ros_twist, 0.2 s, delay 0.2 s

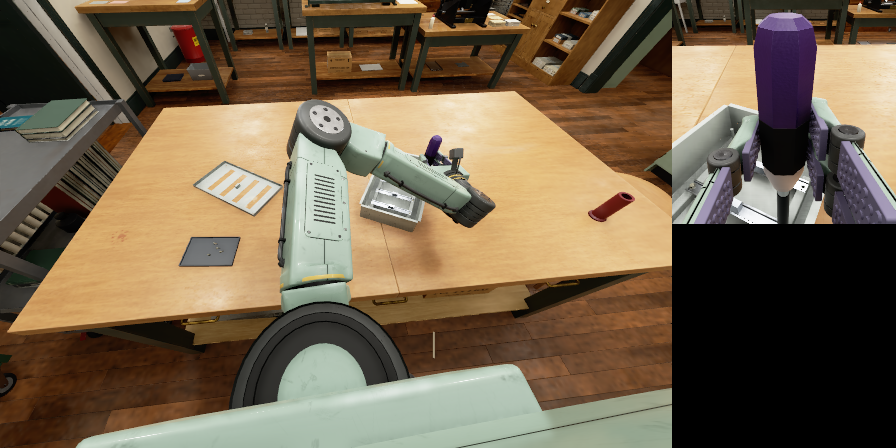R 743 -368 905, 97 -8 -23, -8 -100 0, 30. Base. Head -8 54. Camera 228 -10 1338, 58 -8 -81, -14 -99 0

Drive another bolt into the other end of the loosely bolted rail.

twist: {linear: {x: -0.001, y: -0.006, z: 0.000}, angular: {x: 0.00, y: 0.00, z: 0.00}}
gripper: {position: 0.000}
cmd_vel: {linear: {x: 0.000, y: 0.000}, angular: {z: 0.00}}
head: {pan: 0.00, tilt: 0.00}
